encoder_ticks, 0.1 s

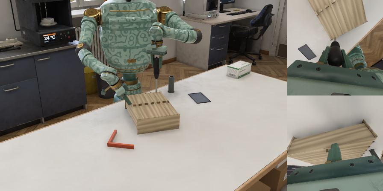R joints 66 17 -71 52 114 -80 -49, 568 -75 100, -4 51 -86, -100 -9 -1, 0. L joints 75 30 -69 109 126 -134 88, 428 111 262, 0 0 -100, -59 -81 0, 35. Torso joints 368. Base. Camera 2092 -255 834, -90 16 -41, 17 99 0
2796,2244,1242,2637,3341,1140,1492,0,2906,2385,1263,3287,3482,527,3048,35,368,0,0,2048

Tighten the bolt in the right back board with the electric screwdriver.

2795,2239,1240,2629,3340,1140,1489,0,2900,2385,1262,3284,3475,527,3045,0,368,0,0,2048
